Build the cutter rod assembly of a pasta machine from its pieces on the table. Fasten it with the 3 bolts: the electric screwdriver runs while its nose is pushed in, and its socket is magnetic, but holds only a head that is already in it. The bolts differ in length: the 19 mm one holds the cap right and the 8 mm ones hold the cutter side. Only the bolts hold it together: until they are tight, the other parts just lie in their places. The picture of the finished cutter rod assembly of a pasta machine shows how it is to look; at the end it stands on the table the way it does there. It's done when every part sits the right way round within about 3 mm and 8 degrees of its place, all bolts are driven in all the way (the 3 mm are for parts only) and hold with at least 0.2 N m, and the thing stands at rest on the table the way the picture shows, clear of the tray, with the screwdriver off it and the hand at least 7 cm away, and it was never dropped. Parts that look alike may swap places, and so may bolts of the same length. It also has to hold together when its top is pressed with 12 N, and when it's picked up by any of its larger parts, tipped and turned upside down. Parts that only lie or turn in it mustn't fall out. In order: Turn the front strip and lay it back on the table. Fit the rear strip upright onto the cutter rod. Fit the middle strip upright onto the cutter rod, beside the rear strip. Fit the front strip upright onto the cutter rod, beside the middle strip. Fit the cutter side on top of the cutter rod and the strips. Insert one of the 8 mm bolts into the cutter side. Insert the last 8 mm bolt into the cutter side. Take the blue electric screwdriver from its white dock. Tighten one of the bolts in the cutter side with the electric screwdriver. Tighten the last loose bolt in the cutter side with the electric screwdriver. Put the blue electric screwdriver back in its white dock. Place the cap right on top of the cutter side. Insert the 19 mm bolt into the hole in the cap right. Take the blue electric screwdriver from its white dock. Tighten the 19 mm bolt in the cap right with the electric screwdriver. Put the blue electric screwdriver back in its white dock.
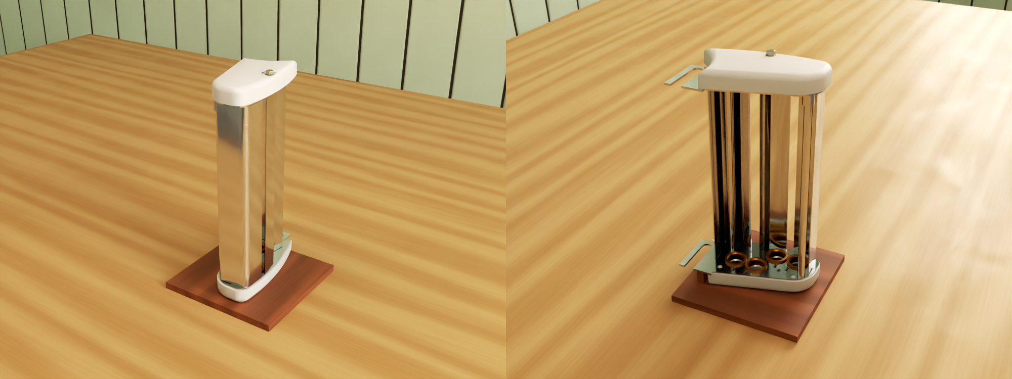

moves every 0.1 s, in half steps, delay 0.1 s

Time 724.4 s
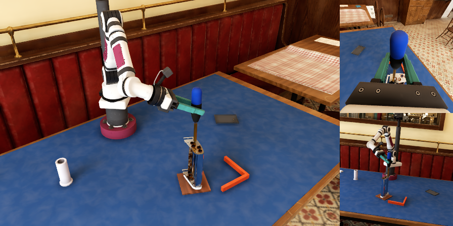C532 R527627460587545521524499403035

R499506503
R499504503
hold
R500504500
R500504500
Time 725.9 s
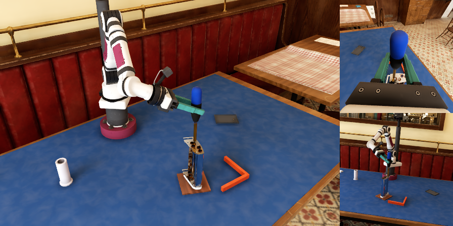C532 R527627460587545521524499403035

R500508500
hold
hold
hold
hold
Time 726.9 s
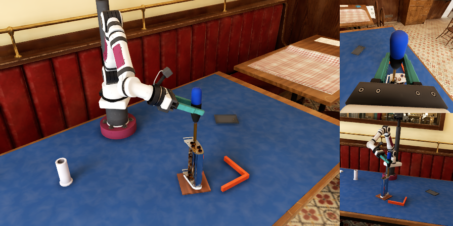C532 R527627460587545522524499403035

hold
R499504503
R499502503
hold
hold
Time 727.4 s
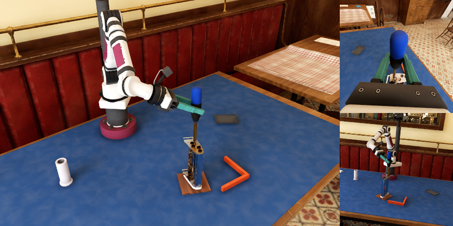C532 R527627460586545521524499403035

hold
hold
hold
hold
hold
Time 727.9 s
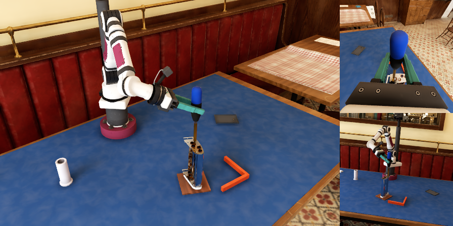C532 R527627460587545522525499403035

hold
hold
hold
hold
hold
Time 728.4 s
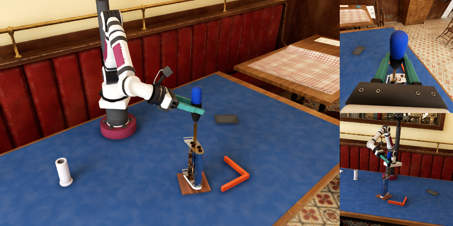C532 R527627460587545522525499403035

hold
hold
hold
hold
hold
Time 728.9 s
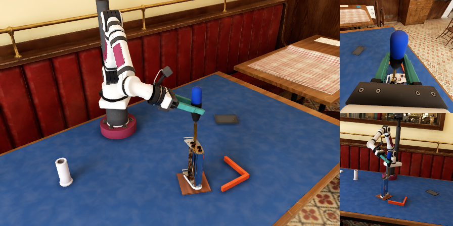C532 R527627460587545522525499403035

hold
hold
hold
hold
hold
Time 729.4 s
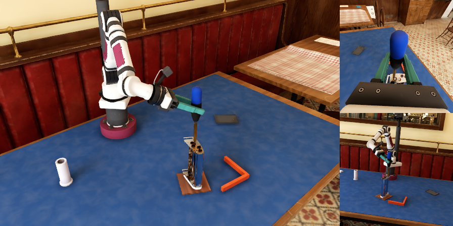C532 R527627460586545522525500403035

hold
hold
hold
hold
hold
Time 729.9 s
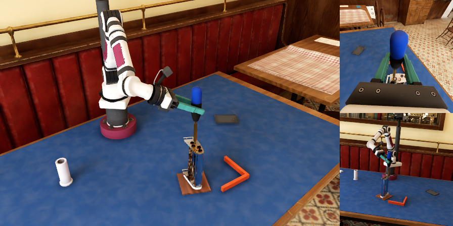C532 R527627460587545522525499403035

hold
hold
hold
hold
hold
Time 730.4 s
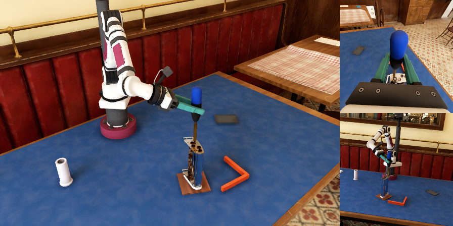C532 R527627460586545522525500403035

hold
hold
hold
hold
hold
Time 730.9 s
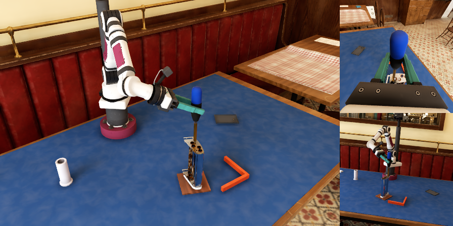C532 R527627460587545522525499403035

hold
hold
hold
hold
hold
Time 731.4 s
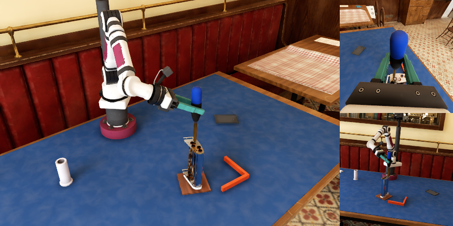C532 R527627460587545522525499403035

hold
hold
hold
hold
hold
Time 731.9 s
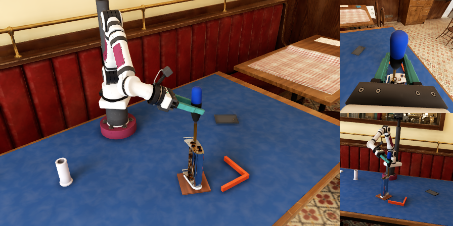C532 R527627460587545522525499403035

hold
hold
hold
hold
hold
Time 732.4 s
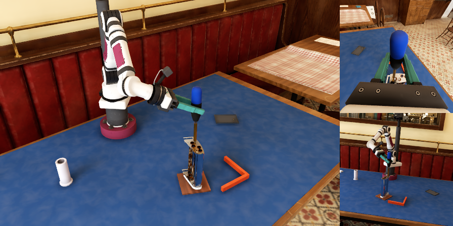C532 R527627460587545522525500403035

R500502500
R500500500
hold
hold
hold
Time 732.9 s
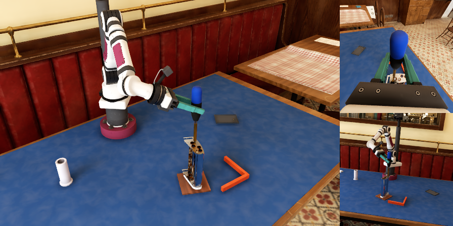C532 R527627460586545522525500403035

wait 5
R498502501
hold
R497502502
hold
hold
hold
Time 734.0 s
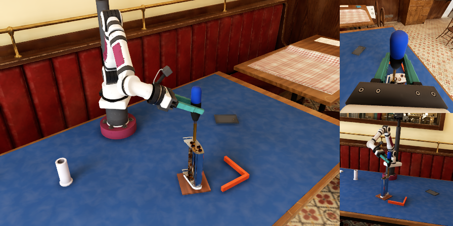C532 R526627460587545522524500403035

hold
hold
hold
hold
hold
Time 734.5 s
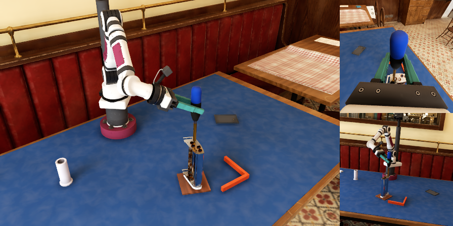C532 R526627460586545522525500403035

hold
hold
hold
hold
hold
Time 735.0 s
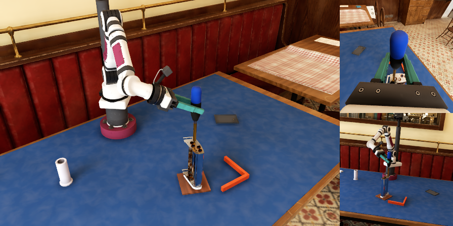C532 R526627460586545522525500403035

hold
hold
hold
hold
hold
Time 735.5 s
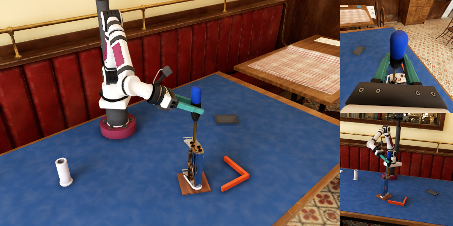C532 R526627460586545522525500403035

hold
hold
hold
hold
hold
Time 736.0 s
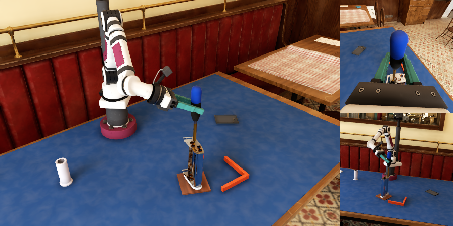C532 R526627460586545522525500403035

hold
hold
hold
hold
hold
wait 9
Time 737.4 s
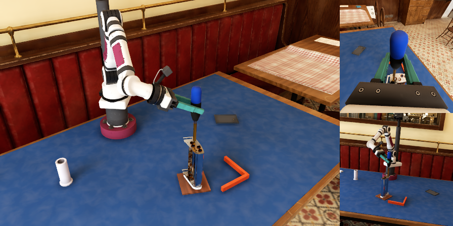C532 R526627460586545522525500403035

hold
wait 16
R498502501
R498504501
R498506501
R500508500
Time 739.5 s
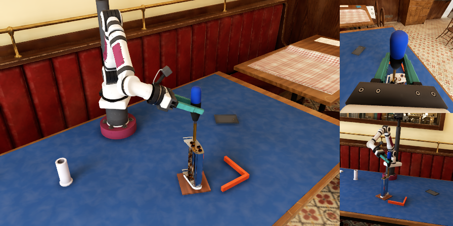C532 R526627460587545522525499403035

hold
hold
hold
hold
R498506501
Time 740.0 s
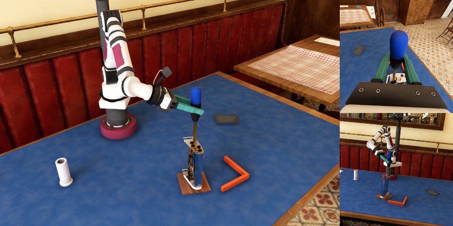C532 R526627460587545522525500403035

hold
hold
hold
R501504502
hold
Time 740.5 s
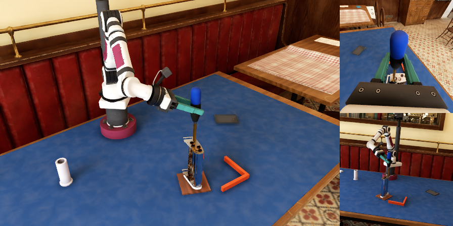C532 R526627460587545522525499403035

hold
hold
hold
R500506500
hold
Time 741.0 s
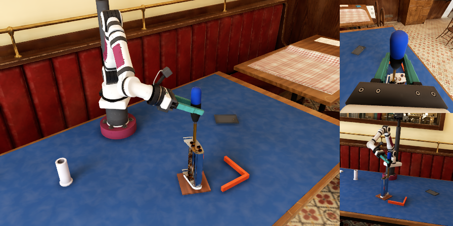C532 R526628460587545522525499403035

R500506500
R498506501
hold
R500506500
hold
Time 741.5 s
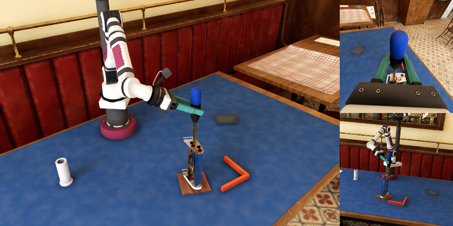C532 R526628460587545522525499403035

hold
hold
hold
hold
hold
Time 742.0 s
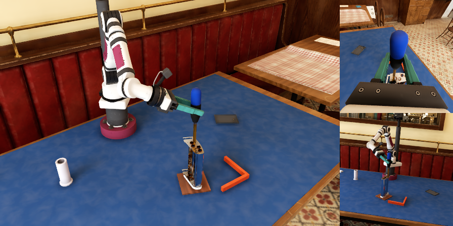C532 R526628460587545522525500403035

hold
R498502501
hold
hold
R500502500
